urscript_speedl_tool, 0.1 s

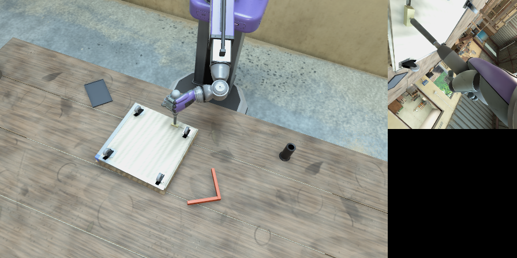R -78 907 713, -90 5 43, -42 19 -89, 0, tips 35 65 101, 19 32 75, 6 29 74, -8 26 68, -20 27 69. Base. Camera 1107, 5 85 53, 100 -5 0

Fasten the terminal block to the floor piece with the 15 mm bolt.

speedl(in_tool([0.023, -0.004, 0.014, 0.00, 0.00, 0.00]), a=5)
rq_move(254)
set_thumb([0.000, 0.000, 0.000])
set_index([0.000, 0.000, 0.000])
set_middle([0.000, 0.000, 0.000])
set_ring([0.000, 0.000, 0.000])
set_little([0.000, 0.000, 0.000])
set_base([0.000, 0.000, 0.00])
